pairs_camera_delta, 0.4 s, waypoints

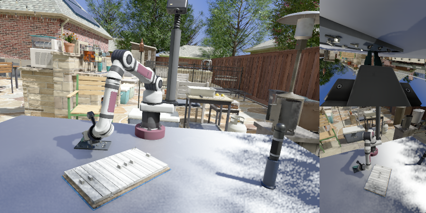R -357 157 945, -59 31 75, -76 8 -64, 6. Camera 396, 7 -97 -21

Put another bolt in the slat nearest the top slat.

position x=+7 y=-13 z=-6 rotation rx=-1.7 ry=+0.4 rz=-2.4 grip=-6
